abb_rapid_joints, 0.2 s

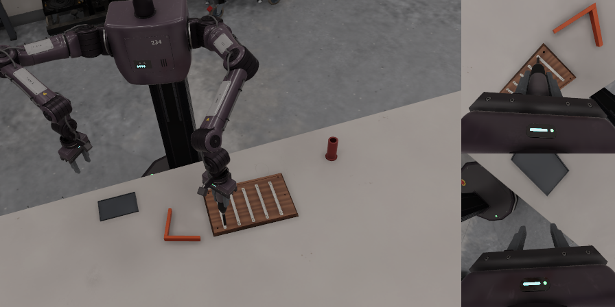R joints 110 66 -119 119 -76 2 -99, 402 -289 927, 0 1 -100, 87 -50 0, 50. L joints 105 23 -127 63 -67 26 90, 620 229 940, 1 -1 -100, -65 -76 0, 31. Torso joints 742. Base. Camera 1642 324 2324, -66 -3 -75, 3 100 -7
T_ROB_R: MoveAbsJ [109.7,65.8,-119.3,118.8,-76.2,1.5,-98.8], vmax, fine, tool0;
T_ROB_R: g_MoveTo 49.8;
T_ROB_L: MoveAbsJ [105.2,23.1,-126.9,62.5,-67.4,26.2,90.1], vmax, fine, tool0;
T_ROB_L: g_MoveTo 31.4;
Set_torso [741.7];
Set_base [0.0,0.0,0.0];

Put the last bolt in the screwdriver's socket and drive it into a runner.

T_ROB_L: MoveAbsJ [105.0,23.0,-126.9,62.3,-67.2,26.2,90.1], vmax, fine, tool0;
T_ROB_L: g_MoveTo 0.0;
Set_base [0.1,0.0,0.0];
